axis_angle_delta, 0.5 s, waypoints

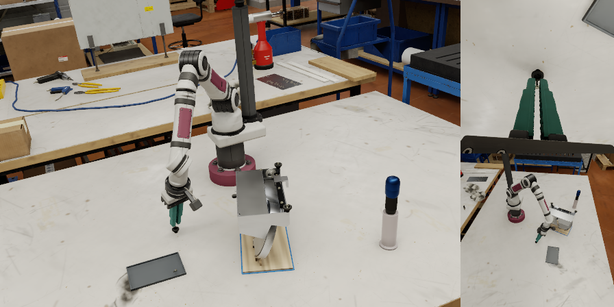R 247 -279 47, -35 -9 -93, 27 -96 0, 6. Camera 1382 -471 818, -85 29 -45, 37 92 -10

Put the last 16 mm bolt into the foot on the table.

position: -0.1 -0.1 -0.6; gripper: 0.0
